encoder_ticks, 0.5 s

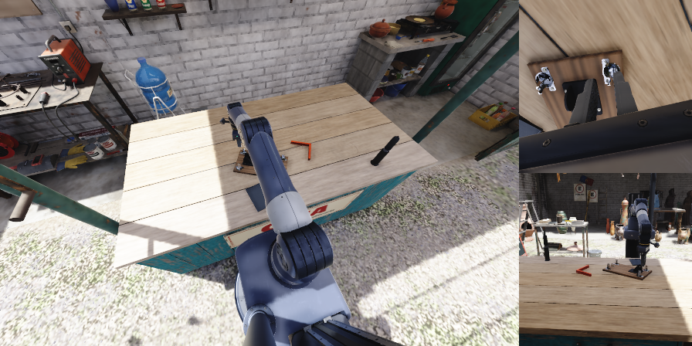R joints -2 85 22 0 73 112, 736 18 862, 0 0 -100, 94 -34 0, 22. Torso joints 590. Base. Camera 11 131 1604, 54 -18 -82, -31 -95 0
2030,3010,2296,2044,2882,3320,22,590,0,0,2048

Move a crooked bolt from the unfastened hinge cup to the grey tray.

2029,3012,2293,2044,2883,3260,22,590,0,0,2048
